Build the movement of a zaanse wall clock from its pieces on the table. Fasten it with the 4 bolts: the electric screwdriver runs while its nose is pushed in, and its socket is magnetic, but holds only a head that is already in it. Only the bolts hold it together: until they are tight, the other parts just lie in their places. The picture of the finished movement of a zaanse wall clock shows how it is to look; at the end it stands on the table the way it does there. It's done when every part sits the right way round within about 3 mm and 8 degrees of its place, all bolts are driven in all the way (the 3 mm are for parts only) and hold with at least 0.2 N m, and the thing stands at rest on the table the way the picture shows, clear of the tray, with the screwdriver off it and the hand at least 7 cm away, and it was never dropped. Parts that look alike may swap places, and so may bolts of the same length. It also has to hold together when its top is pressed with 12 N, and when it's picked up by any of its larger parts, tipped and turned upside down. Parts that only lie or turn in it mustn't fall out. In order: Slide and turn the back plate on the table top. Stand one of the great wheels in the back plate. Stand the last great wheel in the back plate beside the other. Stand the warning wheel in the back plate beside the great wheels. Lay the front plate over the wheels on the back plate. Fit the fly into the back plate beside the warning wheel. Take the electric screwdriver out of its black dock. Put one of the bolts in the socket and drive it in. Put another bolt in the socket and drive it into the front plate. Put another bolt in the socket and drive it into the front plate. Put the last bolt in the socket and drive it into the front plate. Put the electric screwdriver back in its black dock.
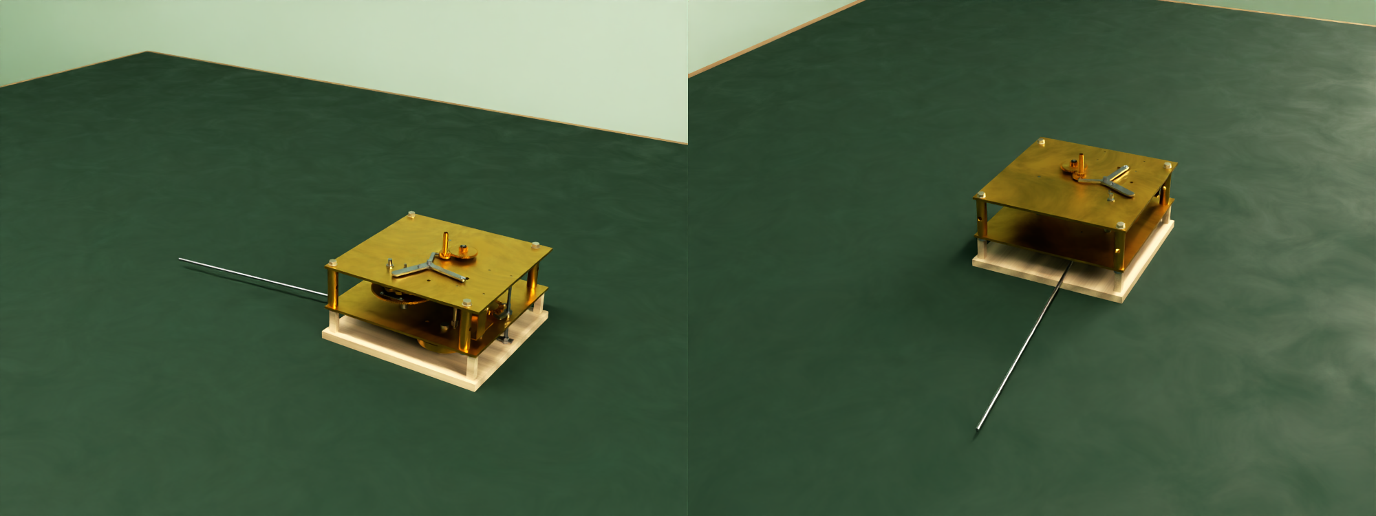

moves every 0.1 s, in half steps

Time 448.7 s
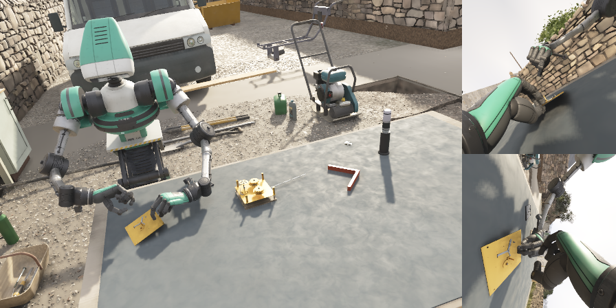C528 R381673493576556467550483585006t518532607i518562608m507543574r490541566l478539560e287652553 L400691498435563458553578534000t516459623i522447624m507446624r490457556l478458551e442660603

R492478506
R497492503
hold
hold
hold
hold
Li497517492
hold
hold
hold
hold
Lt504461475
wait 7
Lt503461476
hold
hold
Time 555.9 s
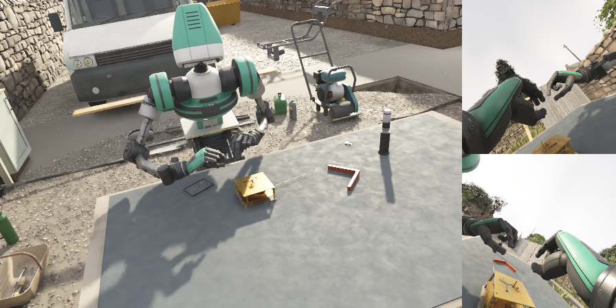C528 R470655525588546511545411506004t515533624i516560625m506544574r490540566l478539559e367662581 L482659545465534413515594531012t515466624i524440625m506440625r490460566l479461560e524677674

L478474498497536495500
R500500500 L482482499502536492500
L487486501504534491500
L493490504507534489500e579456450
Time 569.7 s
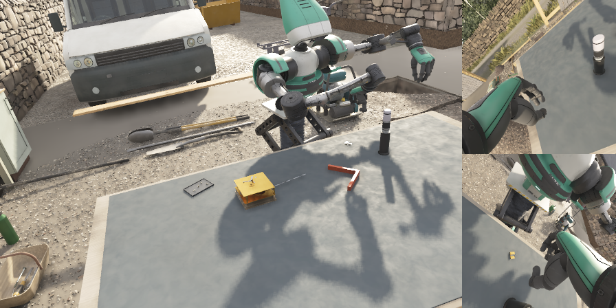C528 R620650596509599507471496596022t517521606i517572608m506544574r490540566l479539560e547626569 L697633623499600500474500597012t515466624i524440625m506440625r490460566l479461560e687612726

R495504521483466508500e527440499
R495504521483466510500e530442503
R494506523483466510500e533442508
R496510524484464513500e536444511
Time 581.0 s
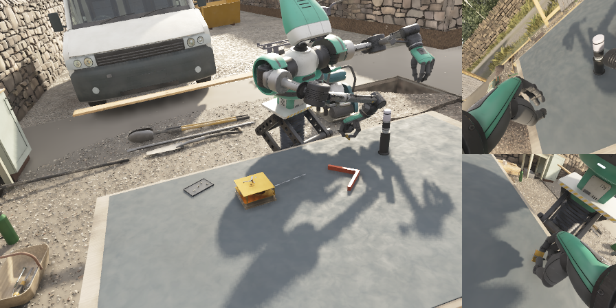C528 R616693610486597481419500559000t518541605i519555608m506545565r490542558l479541553e572620581 L697633623499600500474500597012t515466624i524440625m506440625r490460566l479461560e687612727

hold
hold
Ri500497499
hold
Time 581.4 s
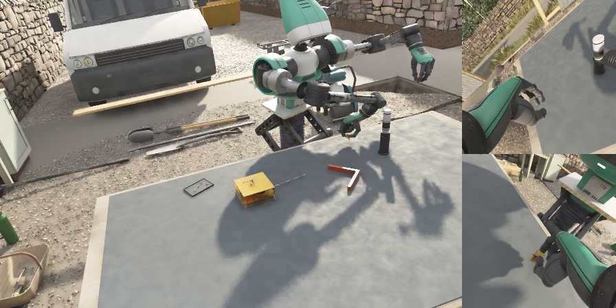C528 R616693610486597481419500559000t518543604i519554607m506545565r490542558l479541553e572620581 L697633623499600500474500597012t515466624i524440625m506440625r490460566l479461560e687612727

hold
Rt500500501i501498499
hold
hold
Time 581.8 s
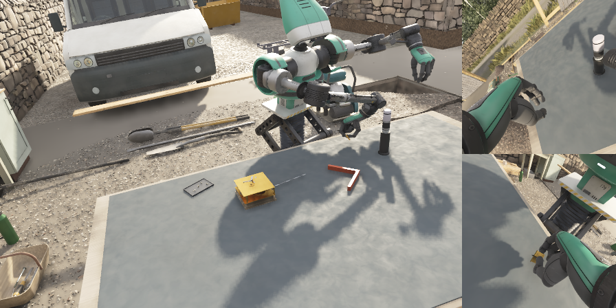C528 R616693610486597481419500559000t518542605i520553607m506545565r490542558l479541553e572620581 L697633623499600500474500597012t515466624i524440625m506440625r490460566l479461560e687612727

Rt500502500i500498499
hold
hold
Ri500497499
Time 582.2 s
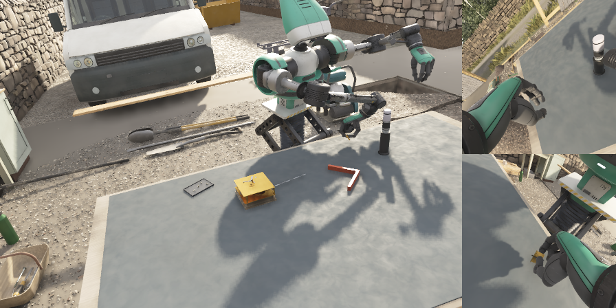C528 R616693610486597481419500559000t518543605i519553608m506545565r490542558l479541553e572620581 L697633623499600500474500597012t515466624i524440625m506440625r490460566l479461560e687612727

hold
Rt500502499
hold
hold
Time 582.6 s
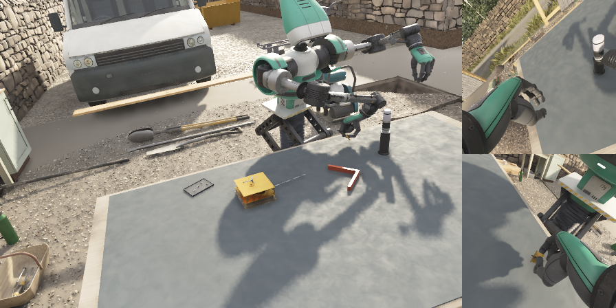C528 R616693610486597481419500559000t518543605i519553608m506545565r490542558l479541553e572620581 L697633623499600500474500597012t515466624i524440625m506440625r490460566l479461560e687612727

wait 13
R500496500
R500492500
R500486500
R500480500t501503498
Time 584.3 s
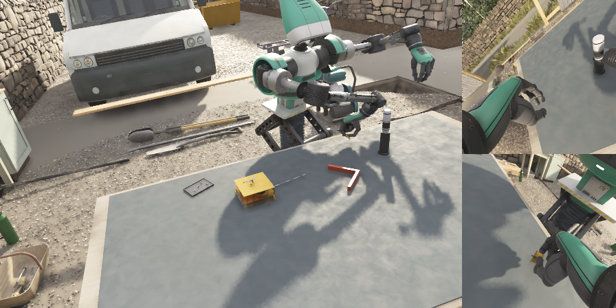C528 R616691610486597481419500559000t518543605i519553608m506545565r490542558l479541553e572619581 L697633623499600500474500597012t515466624i524440625m506440625r490460566l479461560e687612727

R498478500
R498478500
R500480500
R502482500e504484501
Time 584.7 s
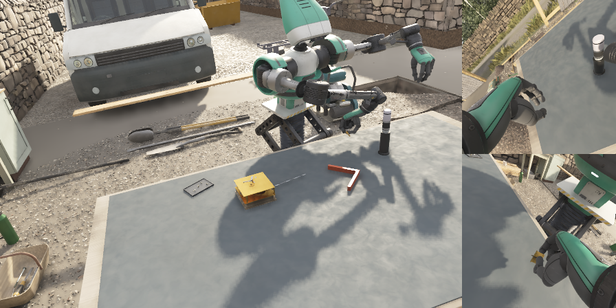C528 R616687610486597481419500559000t518543605i519553608m506545565r490542558l479541553e572618580 L697633623499600500474500597012t515466624i524440625m506440625r490460566l479461560e687612727

R502486500
R500492500
hold
hold
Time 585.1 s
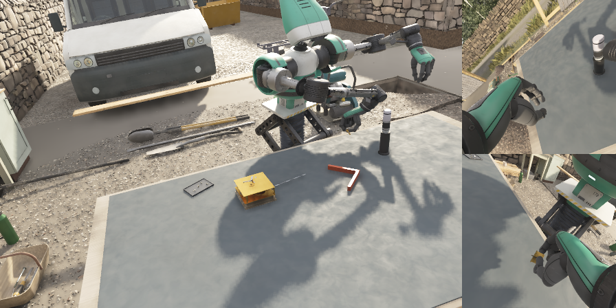C528 R616685610486597481419500559000t518543605i519553608m506545565r490542558l479541553e572616580 L697633623499600500474500597012t515466624i524440625m506440625r490460566l479461560e687612727

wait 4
B500499499
B498495497
B495487492
B491479487
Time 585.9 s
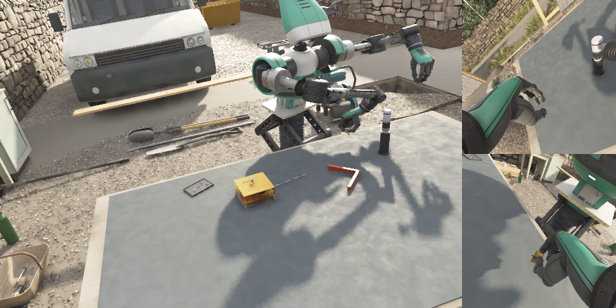C528 R614685609485597481420499559000t518543605i519553608m506545565r490542558l479541553e569616580 L695634621499600500475500597012t515466624i524440625m506440625r490460566l479461560e685612725

B487471481
B484463476
B481457472
B479452469
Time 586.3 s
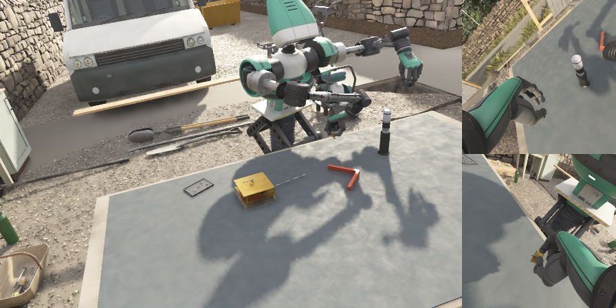C528 R593685603484597482424500564000t518543605i519553608m506545565r490542558l479541553e547616577 L675633610499600500481500598012t515466624i524440625m506440625r490460566l479461560e672612714

B476448467
B475444465
B474443463
B475443463
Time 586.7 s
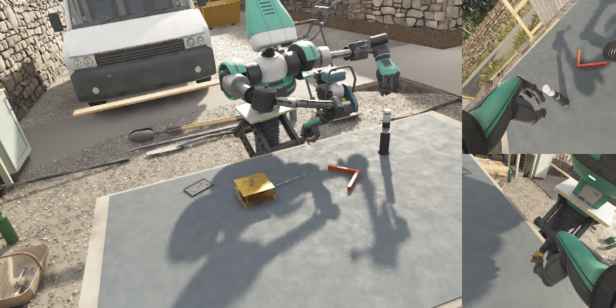C528 R561685596483597484430500572000t518543605i519553608m506545565r490542558l479541553e513616575 L643633595499600500491500600012t515466624i524440625m506440625r490460566l479461560e651612699

B475444464
B476446465
B477449467
B480454470
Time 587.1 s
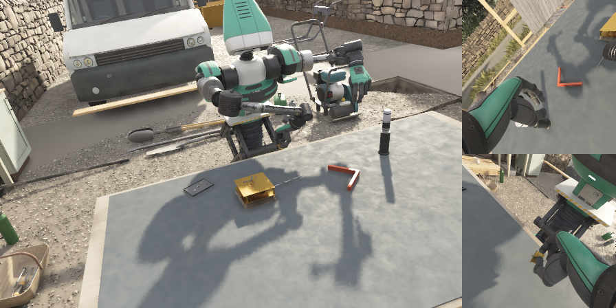C528 R529685593481597485438500578000t518543605i519553608m506545565r490542558l479541553e478616576 L610633584499600500501500600012t515466624i524440625m506440625r490460566l479461560e628612686

B483460474
R504500501500500502500 B486467479
R504500499 B489474484
B492482489
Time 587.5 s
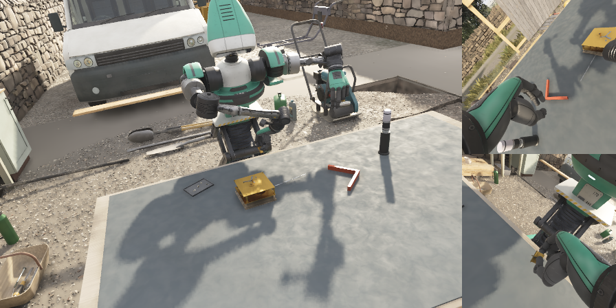C528 R508685592480597486443500582000t518543605i519553608m506545565r490542558l479541553e457616579 L588633578500600500507500600012t515466624i524440625m506440625r490460566l479461560e613612679

B496491494
hold
hold
hold
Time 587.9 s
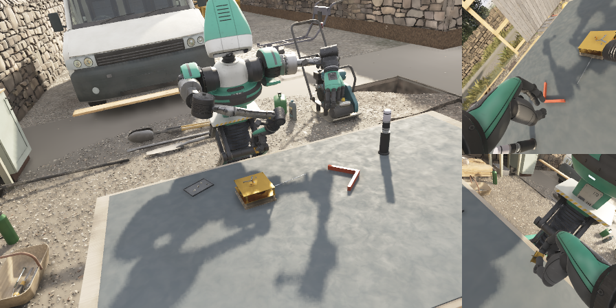C528 R505685592480597487444500583000t518543605i519553608m506545565r490542558l479541553e453616580 L585633577499600500508500600012t515466624i524440625m506440625r490460566l479461560e611612678

hold
hold
hold
Ri500498500
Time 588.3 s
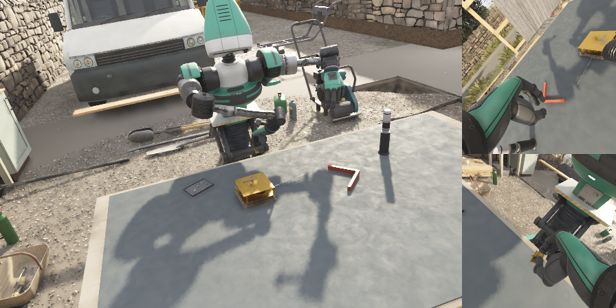C528 R505685592480597487444500583000t518543605i519553608m506545565r490542558l479541553e453616580 L585633577499600500508500600012t515466624i524440625m506440625r490460566l479461560e611612678

hold
Ri501497498
hold
hold
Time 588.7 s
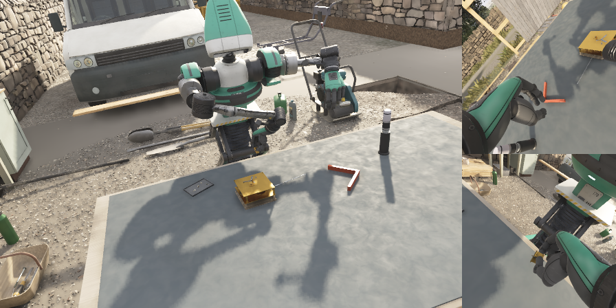C528 R505685592480597487444500583000t518543605i519553608m506545565r490542558l479541553e454616580 L585633577499600500508500600012t515466624i524440625m506440625r490460566l479461560e611612678

hold
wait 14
R498498500498502500500
R497498497497504497500
R494496492494510492500
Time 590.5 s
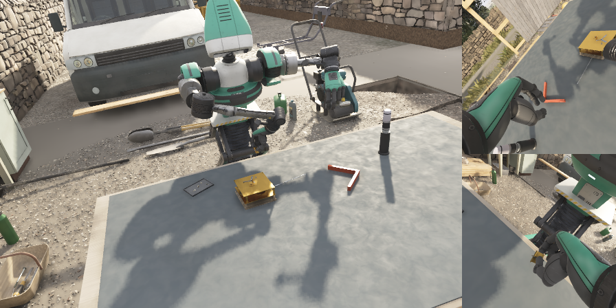C528 R505685592480597486445501583000t518543605i520553608m506545565r490542558l479541553e453615579 L585633577499600500508500600012t515466624i524440625m506440625r490460566l479461560e611612678

R493494488490514489500
R490494483487520486500
R487494478484524483500
R484494475482528483500
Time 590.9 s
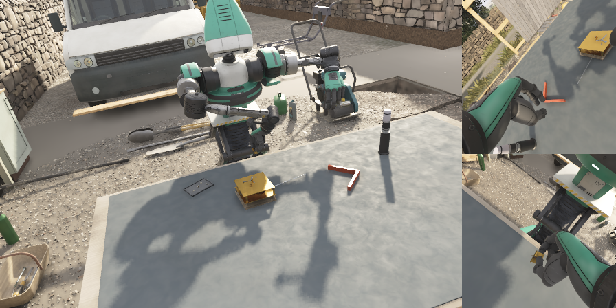C528 R503684588487597479457513589000t518543605i520553608m506545565r490542558l479541553e444613577 L585633577499600500508500600012t515466624i524440625m506440625r490460566l479461560e611612678

R484492475482530481500
R486492476482530481500
R486492474480530481500e441478497
R486492476480528481500
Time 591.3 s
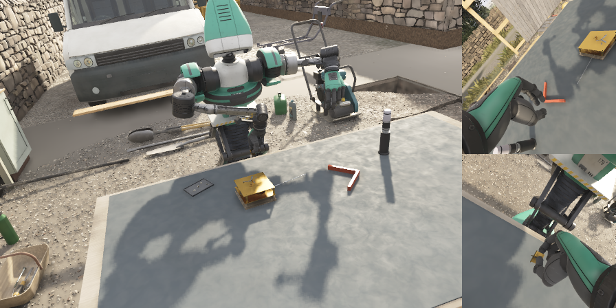C528 R500683583494595468479530593000t518543605i520553608m506545565r490542558l479541553e432610576 L585633577499600500508500600012t515466624i524440625m506440625r490460566l479461560e611612678

R486492476480528481500
R487494476480528481500
R488494474480530481500
R486494474482530481500
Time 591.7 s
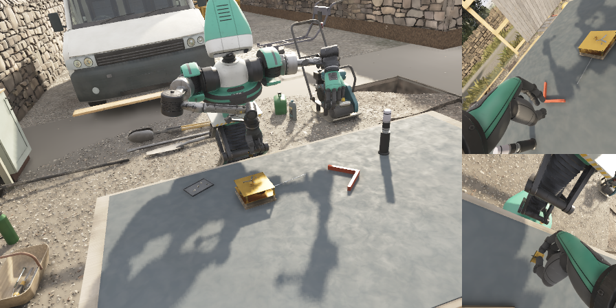C528 R498681577499590456503544590000t518543605i520553608m506545565r490542558l479541553e421607576 L585633577499600500508500600012t515466624i524440625m506440625r490460566l479461560e611612678

R486492476482530481500
R486492476480528481500
R486494476480528481500
R486494476480528481500e458492512
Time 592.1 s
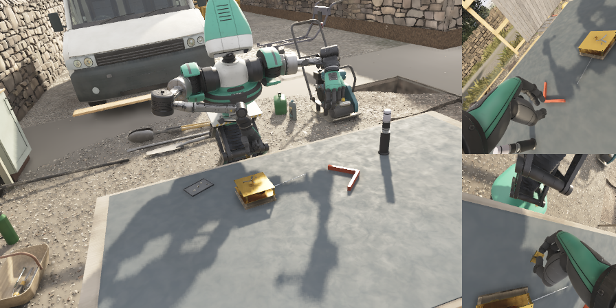C528 R495680571501583444528553580000t518543605i520553608m506545565r490542558l479541553e411606578 L585633577499600500508500600012t515466624i524440625m506440625r490460566l479461560e611612678

R487494476480530481500i500497499
R488494474480530481500 L496502499498502500500
R488494474480528481500 L490502499496504501500
R486494474480528481500 L480510497492508500500
